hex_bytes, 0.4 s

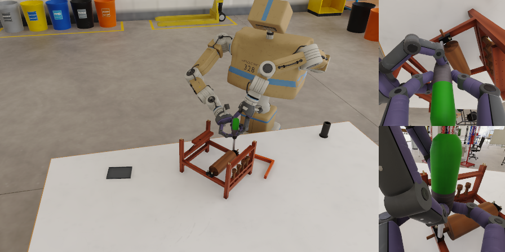R 220 825 1128, 40 24 -88, -91 0 -41, 23, tips 0 -20 129, 0 20 129. L 218 802 1139, -37 91 -17, 41 0 -91, 23, tips 0 21 145, 0 -19 145. Base. Camera 1006, 0 56 83, 100 -1 0

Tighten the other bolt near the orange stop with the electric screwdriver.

7F380880B800800800EF68008008008008008008007FF813800800800EEE800800800800800800800800800
